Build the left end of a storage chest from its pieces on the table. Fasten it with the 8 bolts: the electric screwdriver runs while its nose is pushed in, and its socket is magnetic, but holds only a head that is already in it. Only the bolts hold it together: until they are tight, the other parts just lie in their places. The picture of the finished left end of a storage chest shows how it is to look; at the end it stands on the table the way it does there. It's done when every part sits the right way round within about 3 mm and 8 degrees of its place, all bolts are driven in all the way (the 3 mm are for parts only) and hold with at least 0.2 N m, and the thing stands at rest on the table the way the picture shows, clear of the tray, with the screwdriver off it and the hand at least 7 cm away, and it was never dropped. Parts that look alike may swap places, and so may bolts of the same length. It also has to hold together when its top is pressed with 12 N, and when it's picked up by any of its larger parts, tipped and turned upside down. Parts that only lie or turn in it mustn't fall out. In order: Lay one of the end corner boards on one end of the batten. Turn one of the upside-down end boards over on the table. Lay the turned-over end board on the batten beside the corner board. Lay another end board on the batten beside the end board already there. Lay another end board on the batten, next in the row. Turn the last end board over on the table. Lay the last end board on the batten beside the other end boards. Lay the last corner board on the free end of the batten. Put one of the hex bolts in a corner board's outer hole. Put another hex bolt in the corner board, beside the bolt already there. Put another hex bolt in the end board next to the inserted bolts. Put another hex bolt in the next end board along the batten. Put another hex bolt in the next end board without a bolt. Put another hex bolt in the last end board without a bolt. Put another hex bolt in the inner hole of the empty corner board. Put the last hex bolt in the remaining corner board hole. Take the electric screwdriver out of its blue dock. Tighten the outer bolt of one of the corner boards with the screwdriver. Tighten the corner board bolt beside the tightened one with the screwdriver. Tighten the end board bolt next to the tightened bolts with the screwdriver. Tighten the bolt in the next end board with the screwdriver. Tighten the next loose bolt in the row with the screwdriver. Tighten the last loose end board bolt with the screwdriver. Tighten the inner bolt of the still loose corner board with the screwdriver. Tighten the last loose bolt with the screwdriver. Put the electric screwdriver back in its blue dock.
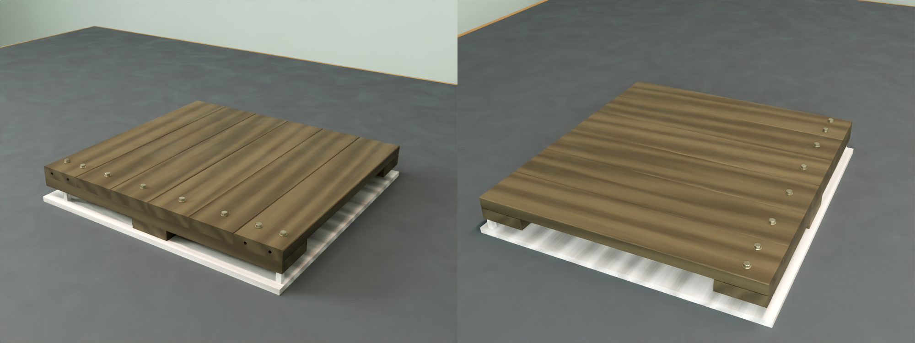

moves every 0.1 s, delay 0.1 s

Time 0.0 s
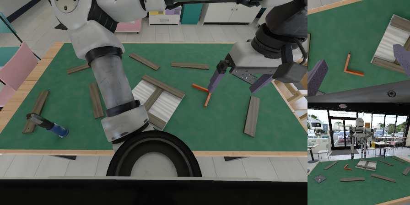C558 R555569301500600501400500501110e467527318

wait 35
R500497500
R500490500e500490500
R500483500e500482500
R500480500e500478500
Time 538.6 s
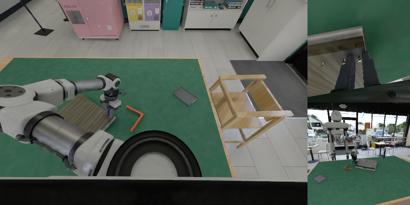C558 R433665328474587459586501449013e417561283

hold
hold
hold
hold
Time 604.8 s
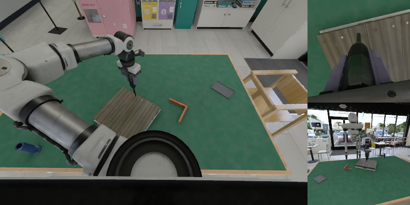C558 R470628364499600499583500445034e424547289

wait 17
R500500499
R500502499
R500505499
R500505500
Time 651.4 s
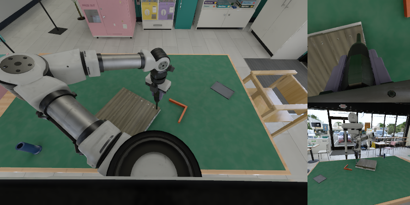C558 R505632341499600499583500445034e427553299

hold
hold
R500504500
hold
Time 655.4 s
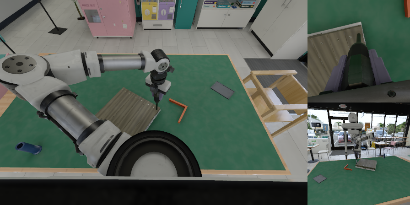C558 R505633341499600499583500445034e427553299

R500505500
hold
hold
R500504500
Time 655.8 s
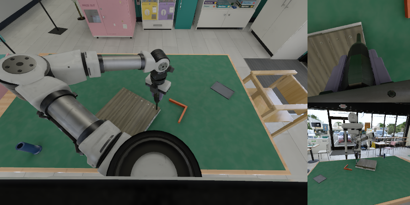C558 R505633341499600499584500445034e427553299

hold
hold
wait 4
Re514465499
hold
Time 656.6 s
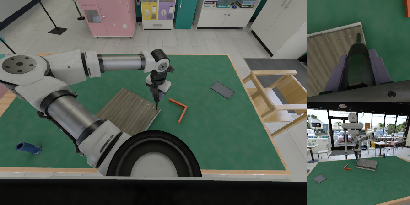C558 R504633341499600499583500445034e427553299

hold
hold
hold
hold
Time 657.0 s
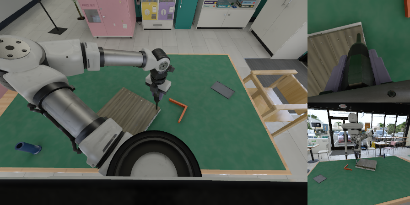C558 R505632341499600499583500445034e431543298

hold
hold
hold
hold
hold
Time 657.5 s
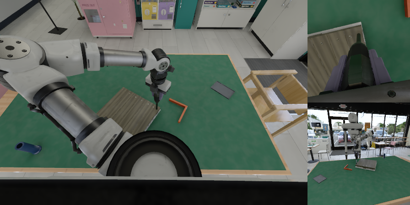C558 R505632341499600499583500445034e431543298

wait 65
Re497509501
Re492522502
Re488534502
Re488539501
Re489541500
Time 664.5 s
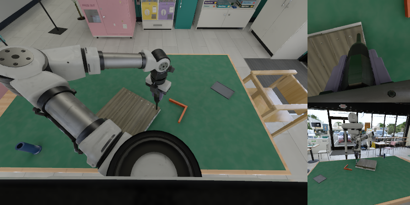C558 R505633341499600499583500445034e428551299

Re491542501
Re493542501
R500503500e496539500
R500499500
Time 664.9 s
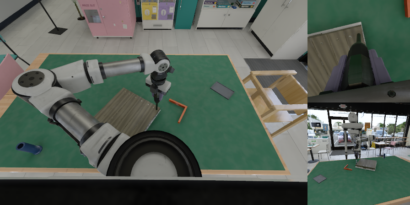C558 R505634341499600499583500445034e425567299

R500493500
R500487499
R500481499e500494499
R500473500
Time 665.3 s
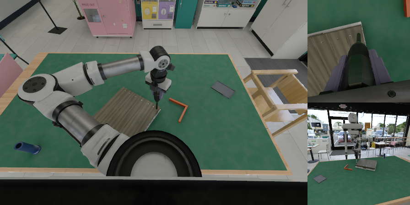C558 R505629341499600499583500445034e424569299

R499469500
R497460499500499500500
R491455496500497500500
R476462492500491500500
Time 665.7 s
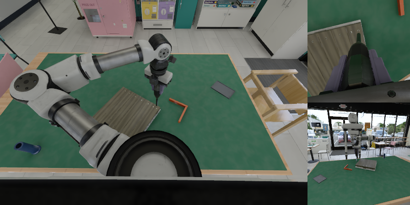C558 R504617340500600499584500445034e424564298

R461477486500485500500
R450490482500482500500
R447496481500481500500
R447499481499481500500e480508445
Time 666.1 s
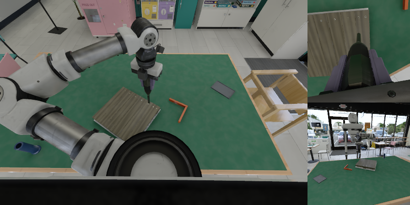C558 R490606336500600499592500461034e417559283

R447499482499480500500
R446499482500480501500e491496442
R447500481500480501500e496486440
R448498481500481500500
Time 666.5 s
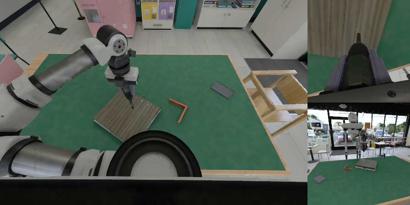C558 R468607328501600499599499487034e411562259

R448498481500481500500
R447500481500481500500
R447499481500480501500
R447498481500480501500
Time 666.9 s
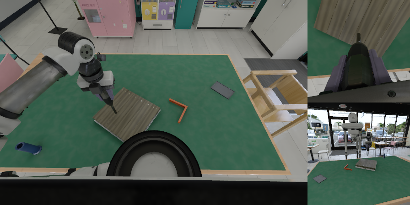C558 R447607321501600499599499515034e411561238

R448498481499480500500
R448499481499481500500
R447500482500481500500
R447499482500481501500
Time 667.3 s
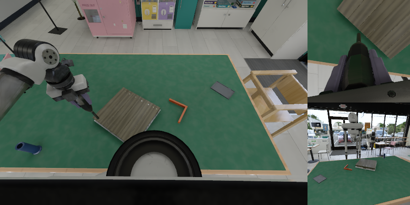C558 R425607313502600499591499542034e414562224

R447499482500480501500
R447499482500480501500e504504488
R446499482500481500500e500520493
R447499481500481500500e498525498
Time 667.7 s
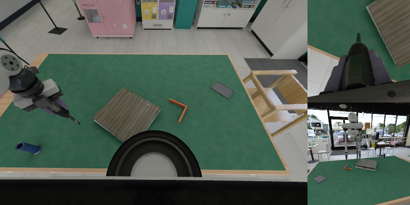C558 R403607305501600499576500565034e416563217

R447499482500481500500
R448498482500480501500
R448498482500480501500e501482502
R448498482500481501500e501475504
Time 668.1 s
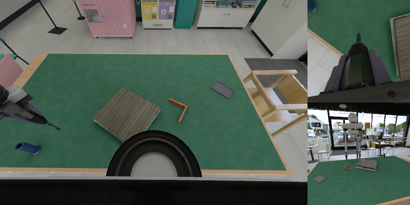C558 R382607298502600500556499583034e416568216

R447497481500481501500
R447498482500481501500
R447499482500481501500
R448498483500481501500
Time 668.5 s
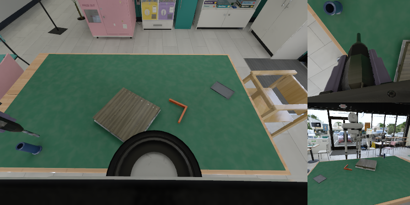C558 R360607290502600500531499595034e415563219

R451498484500482501500
R461502488499486500500
R472506492499490501500
R485510497500495501500
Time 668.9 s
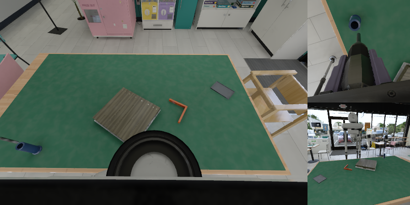C558 R341608283502600500507499600034e412562229

R494510499
R499507502500500500500
hold
R501499501
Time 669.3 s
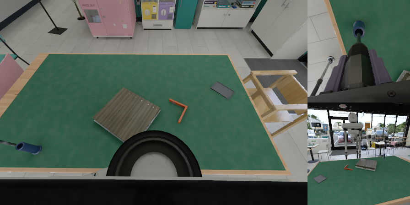C558 R336612282501600500502500600034e411564232

hold
hold
hold
hold
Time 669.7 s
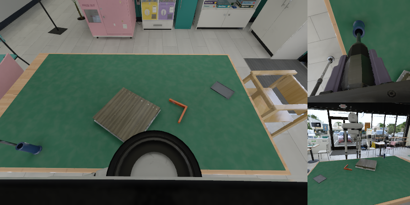C558 R337612282502600500502500600034e411564232

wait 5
R500500500
R501504500
R501510500
R501519500
R501525500
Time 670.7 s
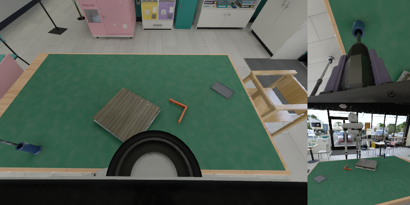C558 R337614282501600500502500600034e411566232

R501528500
R501528499
R501528500
R501528500
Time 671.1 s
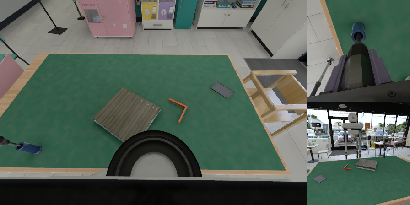C558 R337625282502600500502500600034e411571230

R500527501
R500524500
R500517500
R500510499
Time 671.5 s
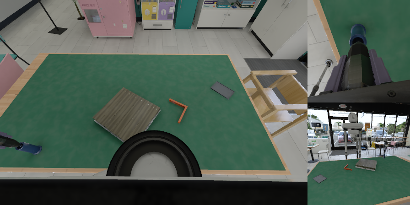C558 R337637282502600500502500600034e411577230

R500506499
R500505500
R501505500
R501505500
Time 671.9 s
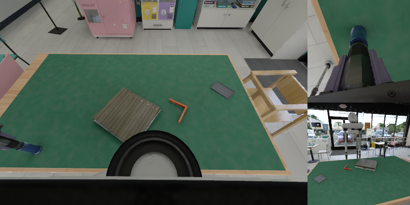C558 R337641282501600500502500600034e411579230

hold
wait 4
R502503500500500499518
hold
hold
